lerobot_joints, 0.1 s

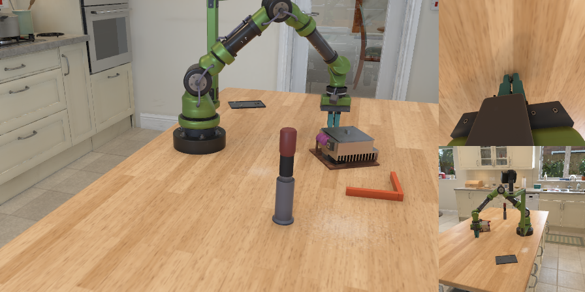R joints -18 43 19 93 -32 55 -71, 398 244 17, 0 0 -100, 99 17 0, 8. Camera 464 -1164 485, -30 88 -36, 95 32 0
{"j1.pos": -18.3, "j2.pos": 42.6, "j3.pos": 18.5, "j4.pos": 93.1, "j5.pos": -31.8, "j6.pos": 54.7, "j7.pos": -70.6, "grip.pos": 9}

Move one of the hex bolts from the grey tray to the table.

{"j1.pos": -18.3, "j2.pos": 43.0, "j3.pos": 18.4, "j4.pos": 93.1, "j5.pos": -31.8, "j6.pos": 54.3, "j7.pos": -70.4, "grip.pos": 25}
